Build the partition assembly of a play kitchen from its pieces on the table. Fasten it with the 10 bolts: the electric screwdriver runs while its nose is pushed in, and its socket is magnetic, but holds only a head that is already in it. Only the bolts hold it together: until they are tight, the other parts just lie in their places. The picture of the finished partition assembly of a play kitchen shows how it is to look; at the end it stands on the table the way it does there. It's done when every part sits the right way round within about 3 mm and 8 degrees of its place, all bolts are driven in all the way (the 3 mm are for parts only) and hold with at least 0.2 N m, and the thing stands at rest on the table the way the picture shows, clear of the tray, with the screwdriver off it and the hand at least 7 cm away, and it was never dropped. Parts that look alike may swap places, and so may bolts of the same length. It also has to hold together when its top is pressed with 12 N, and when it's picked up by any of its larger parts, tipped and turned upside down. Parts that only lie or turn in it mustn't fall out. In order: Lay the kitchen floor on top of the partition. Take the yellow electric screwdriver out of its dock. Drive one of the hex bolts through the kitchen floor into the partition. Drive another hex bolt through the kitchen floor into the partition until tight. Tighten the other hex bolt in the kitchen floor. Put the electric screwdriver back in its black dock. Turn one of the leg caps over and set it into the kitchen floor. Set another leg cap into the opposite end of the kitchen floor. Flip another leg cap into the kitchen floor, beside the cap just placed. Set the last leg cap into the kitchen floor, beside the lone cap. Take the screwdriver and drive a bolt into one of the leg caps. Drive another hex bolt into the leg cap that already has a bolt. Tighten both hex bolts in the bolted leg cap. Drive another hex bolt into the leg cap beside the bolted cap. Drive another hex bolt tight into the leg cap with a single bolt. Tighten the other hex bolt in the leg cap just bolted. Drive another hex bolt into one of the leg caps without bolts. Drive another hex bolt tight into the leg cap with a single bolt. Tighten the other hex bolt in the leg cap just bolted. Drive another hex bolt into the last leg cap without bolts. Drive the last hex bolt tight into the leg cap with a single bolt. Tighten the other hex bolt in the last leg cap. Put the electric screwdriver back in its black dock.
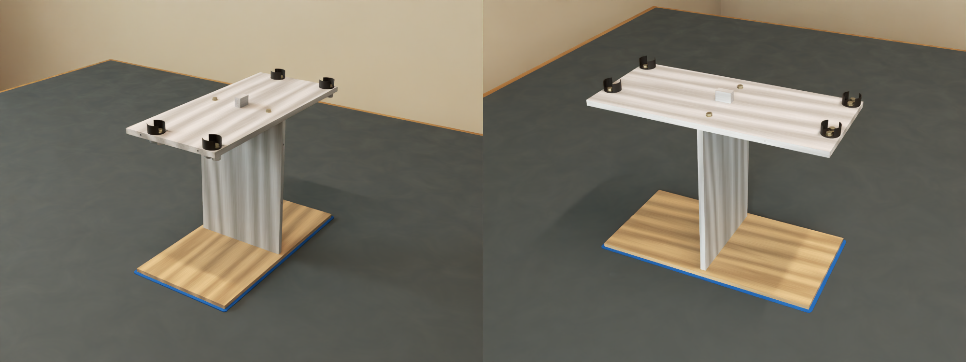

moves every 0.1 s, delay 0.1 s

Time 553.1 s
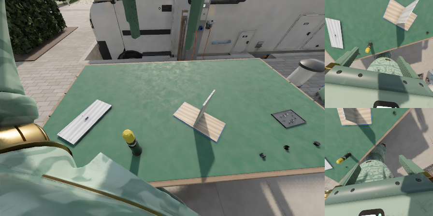C552 R557521266501600500588499453110e610491224 L499524314503600502588499453110e430489317 E527551

R501468500e506453499 L500467500e495453505
R501471500e508454500 L500470500e495454508
R500474500e510455502 L500474500e495456511
R500477500e512459504 L500478501e495459513
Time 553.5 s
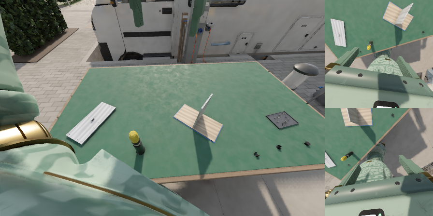C552 R559518269501600500588499453110e609490225 L500521318503600502588499453110e432488317 E527551

R501482500500500500500e513463505 L500482501e495463515
R501487500e514468506 L501486500e495468516
R500492500e514474507 L501491500e495474516
R500496500e514480507 L500496500499500500500e495481516
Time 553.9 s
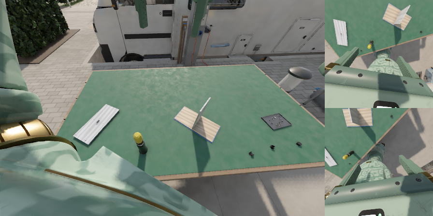C552 R561521273501600499588499453110e610491227 L502523321502600503588499453110e433489319 E527551

Re512486506 Le496487515
Re510490506 L500500500e497491512
Re507493504 L500500500e498494509
hold
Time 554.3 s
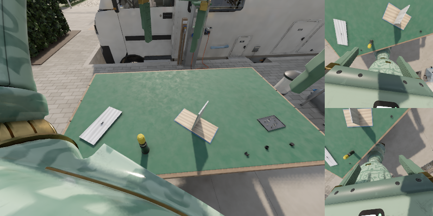C552 R563530276501600499588499453110e614497230 L504532324502600501588499453110e434495324 E527551

hold
hold
hold
hold
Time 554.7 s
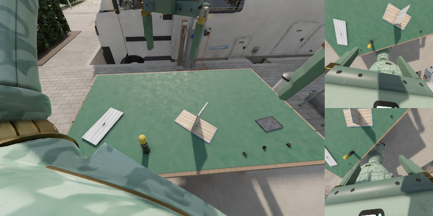C552 R563534277501600499588499453110e615500232 L504536325502600501588499453110e434498326 E527551

hold
hold
hold
R500499500
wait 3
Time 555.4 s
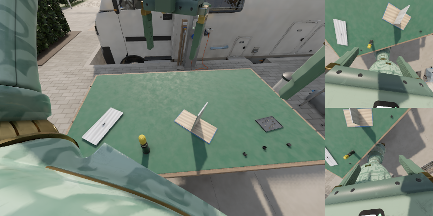C552 R563533277501600500588499453110e615500232 L504536325502600502588499453110e434498326 E527551

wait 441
L500500499
L501501498499500498500
L503503497497499497500e497503503
L504505495494498495500
L506507493491497494500e494509504
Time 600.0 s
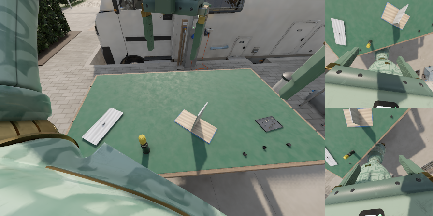C552 R563534277501600499588499453110e615500232 L505537325505600499589495454110e433501327 E527551

L508508491489496492500
L511506489487495490500e490514505
L513505487484493487500e488515506
L514503485480491486500e486518506
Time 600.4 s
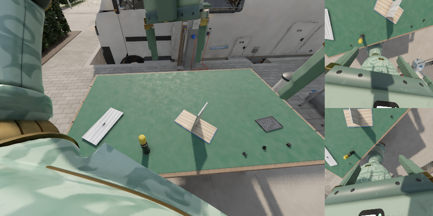C552 R563534277501600500588499453110e615500232 L509540321518597483589476462110e429506329 E527551

L516499484477488485500
L518494484474485485500e483525505
L519488487470482484500e481524503
L519481490466479484500
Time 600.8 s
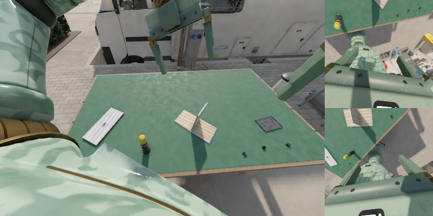C552 R563534277501600499588499453110e615500232 L516539314543580458586449492110e423516332 E527551

L517474497462476485500e477528500
L516470507458474486500
L513466520454471487500e475528495
L509466534450469489500
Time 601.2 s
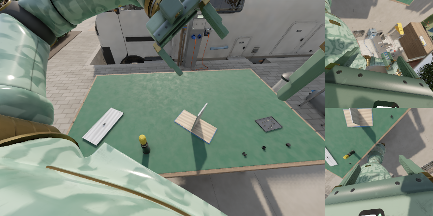C552 R563534277501600500588499453110e616500232 L523531314570546445570443542110e417525332 E527551

L502469548446467490500
L494478562444467492500
L485490574441466493500
L476505582439465494500
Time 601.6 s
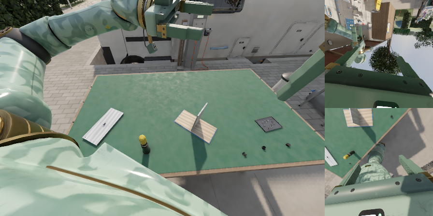C552 R563535277501600500588499453110e616500232 L524519333595500468532491594110e406536328 E527551

L465523585438465495500
L455540582438465496500
L445557574439464497500
L437570561440463498500
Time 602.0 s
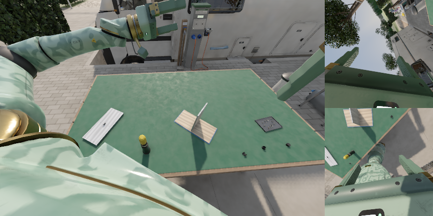C552 R563535277501600500588499453110e616500232 L511527367596489525489570571110e394542320 E527551

L430581545442463499500e477504476
L423586530444462499500
L414585518445460498500
L406576508449458496500
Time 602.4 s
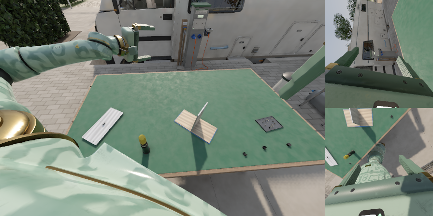C552 R563533277501600500588499453110e615500232 L483557387571527565477596485110e384542309 E527551

L403569495453457495500
L407560482456457495500e486486477
L414550471460458496500
L423540463464460497500
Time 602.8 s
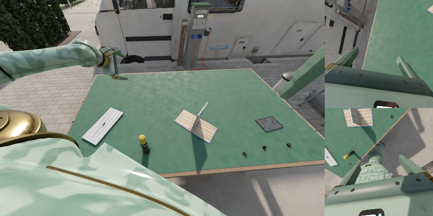C552 R563535277501600499588499453110e616500232 L440590385530574560521557420110e376538296 E527551

L433532458468463498500
L442522457472466499500
L451515457475469499500
L460509459478473499500
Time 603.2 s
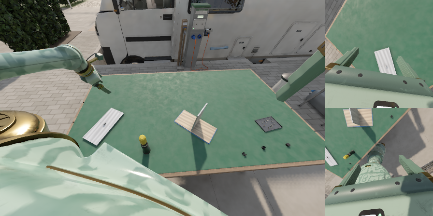C552 R563535277501600499588499453110e616501232 L413603368509594533564520426110e373534289 E527551

L467505463481477500500
L474502468484481500500
L480500473487484500500
L485499479490488501500
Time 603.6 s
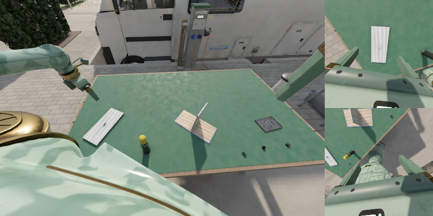C552 R563535277501600500588499453110e616501232 L400605353503599510585503447110e372530284 E527551

L490499485493492501500
L495499492496495500500
L498500497
L499500499
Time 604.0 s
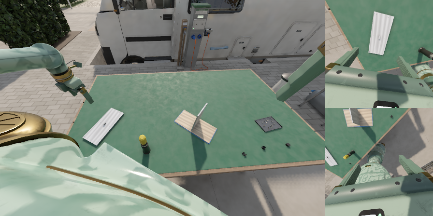C552 R563535277501600500588499453110e616501232 L397605348502600502590499456110e372529283 E527551

hold
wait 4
L500501500
L501507499
L501515499500500500460
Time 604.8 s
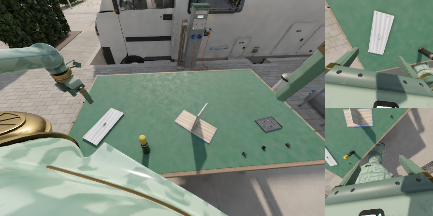C552 R563535277501600500588499453110e616501232 L397605348502600502590499456110e372529283 E527551

L500526499500500500460
L499536500500500500460
L499544500500500500460
L498549499500500500471
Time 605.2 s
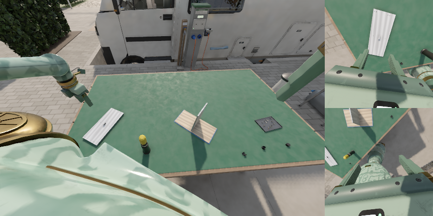C552 R563535277501600500588499453110e616501232 L397615348502600502590499456055e372531286 E527551

L498552498
L499552498
L500548499
L501542500
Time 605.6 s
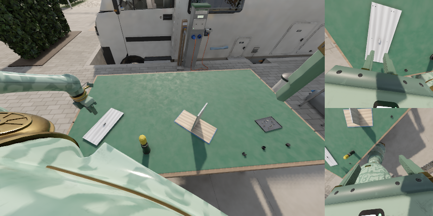C552 R563535277501600500588499453110e616501232 L396637347502600501590498456026e375537294 E527551

L501533500
L501524501
L501515501
L501508500
